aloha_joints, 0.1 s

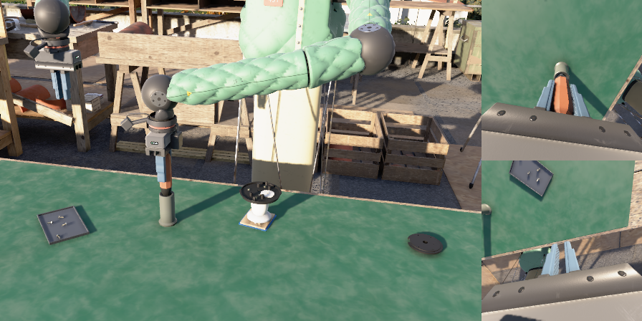R joints 64 82 -70 113 84 -86 30, 638 -558 282, 0 0 -100, 0 -100 0, 12. L joints 78 4 -98 78 80 -79 -14, 768 -227 142, 0 0 -100, -100 0 0, 29. Torso joints 780. Base. Camera 1753 144 668, -89 -16 -42, -19 98 3
[1.368, 0.072, -1.704, 1.360, 1.397, -1.376, -0.249, 0.26, 1.118, 1.425, -1.213, 1.965, 1.466, -1.503, 0.527, 0.11, 0.780, 0.000, 0.000, 0.000]

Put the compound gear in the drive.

[1.364, 0.070, -1.705, 1.357, 1.393, -1.373, -0.250, 0.00, 1.117, 1.425, -1.213, 1.965, 1.466, -1.503, 0.528, 0.11, 0.781, 0.000, 0.000, 0.000]
